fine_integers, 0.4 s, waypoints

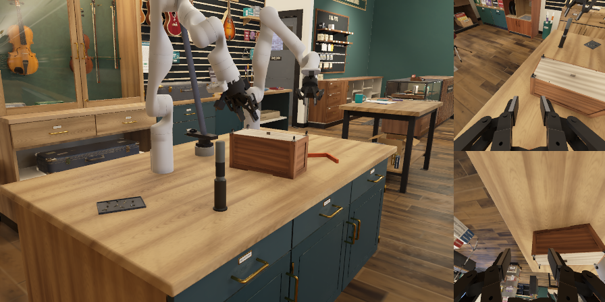R 502 -317 285, 17 47 -87, -98 19 -9, 60. L 464 223 290, 40 -70 -59, -87 -50 1, 36. Camera 1226 -1304 464, -62 75 -24, 77 64 1
50231,-31714,28456,-17170,20401,3488,6016,46353,22303,28967,21261,-12276,10750,3579

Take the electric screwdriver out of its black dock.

49594,-46193,26934,-15093,19798,5055,6016,46348,22298,28979,21274,-12284,10737,3579
